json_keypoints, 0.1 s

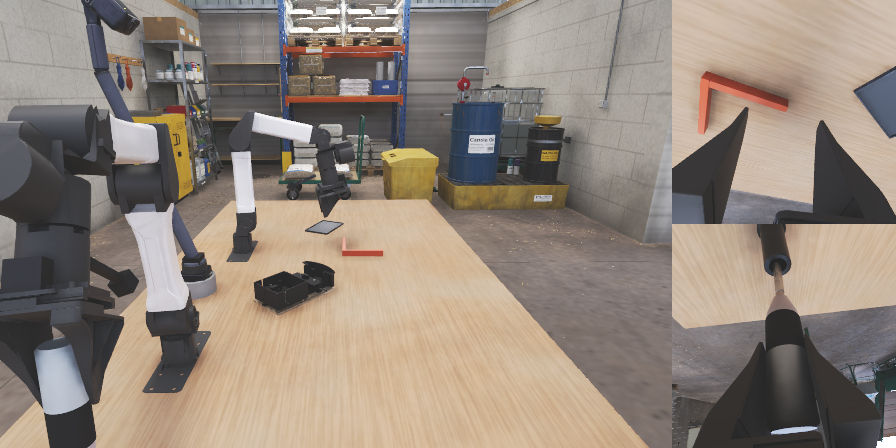R 122 -687 233, 12 -52 -84, 98 18 3, 36. L 331 346 122, 20 3 -98, -16 99 0, 63. Camera 368 -1014 498, 0 96 -30, 100 -1 -1
{"right": {"points": [107.3, -624.5, 333.7, 94.8, -692.6, 231.8, 149.8, -682.3, 233.5]}, "left": {"points": [307.0, 341.6, 239.1, 324.5, 386.4, 121.7, 338.0, 305.0, 121.6]}}

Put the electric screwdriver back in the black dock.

{"right": {"points": [108.0, -629.1, 327.3, 100.0, -694.2, 224.2, 145.2, -685.7, 225.6]}}
